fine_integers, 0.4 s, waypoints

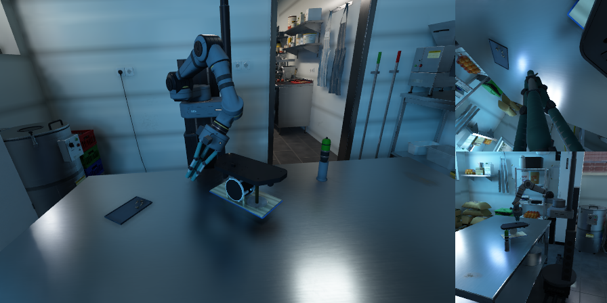R 558 -10 128, 18 -57 -80, -40 70 -59, 12. Base. Camera 1293 115 512, -93 2 -37, 4 100 -5
55842,-1045,12830,-6982,28588,-9736,1161,0,0,0

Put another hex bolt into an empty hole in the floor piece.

56100,7906,15925,-11416,23320,-12270,671,-2,65,1
